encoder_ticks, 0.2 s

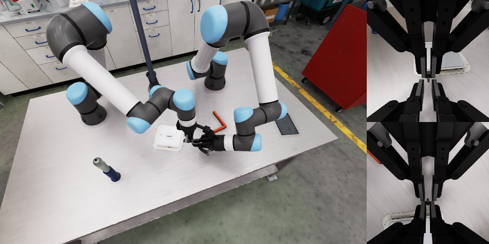R joints 37 26 96 127 88 -18, 483 76 105, 6 7 -100, 82 -58 1, 5. L joints 0 31 103 83 42 31, 503 104 75, -51 -75 -42, -82 57 -1, 14. Camera 871 -69 829, -56 16 -81, 33 94 -4
2470,2342,3145,3494,3054,1847,5,2052,2406,3214,2998,2522,2405,14

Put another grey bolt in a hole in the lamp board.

2470,2342,3145,3494,3054,1847,0,2051,2406,3215,2998,2523,2404,16
